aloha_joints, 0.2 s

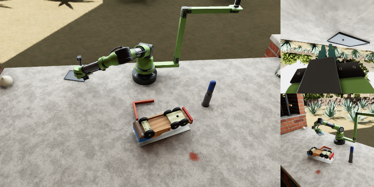R joints 23 61 -62 106 -9 60 -115, -1 -387 813, -74 -1 -68, 24 -94 -24, 12. Camera 1060 -114 1685, -70 6 -71, 7 100 1
[0.393, 1.062, -1.080, 1.856, -0.160, 1.044, -2.001, 0.13]

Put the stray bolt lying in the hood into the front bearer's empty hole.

[0.262, 1.206, -1.130, 1.865, -0.139, 0.906, -1.794, 0.13]
